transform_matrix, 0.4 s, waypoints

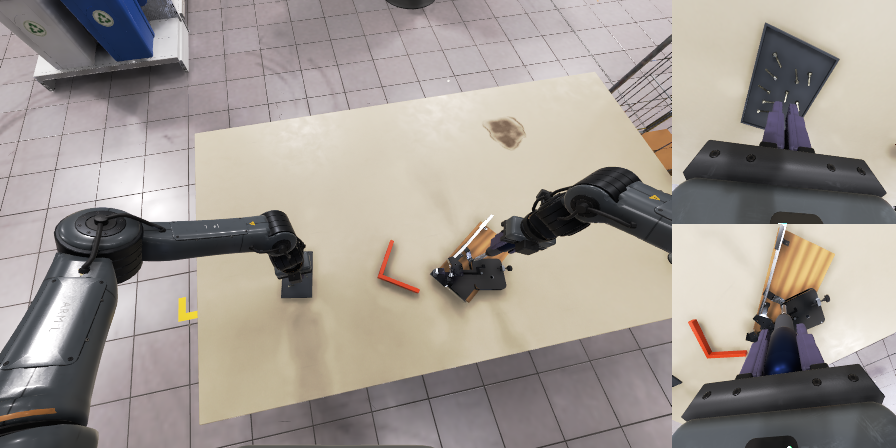R 427 -440 189, 0 0 -100, -25 -97 0, 35. L 379 116 43, -5 -1 -100, 21 -98 0, 8. Base. Head 0 69. Camera 216 0 888, 36 0 -93, 0 -100 0
right matrix: 0.967 -0.255 0.003 0.427 -0.255 -0.967 -0.004 -0.440 0.004 0.003 -1.000 0.189; gripper: 0.035
left matrix: 0.976 0.213 -0.051 0.379 0.213 -0.977 -0.012 0.116 -0.052 0.001 -0.999 0.043; gripper: 0.008
base: 0.000 0.000 0.000
head: 0.001 1.201

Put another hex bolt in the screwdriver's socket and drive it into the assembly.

right matrix: 0.970 -0.244 0.005 0.426 -0.244 -0.970 -0.009 -0.440 0.007 0.007 -1.000 0.187; gripper: 0.000
left matrix: 0.976 0.213 -0.051 0.379 0.213 -0.977 -0.012 0.116 -0.053 0.001 -0.999 0.043; gripper: 0.009
head: 0.002 1.201
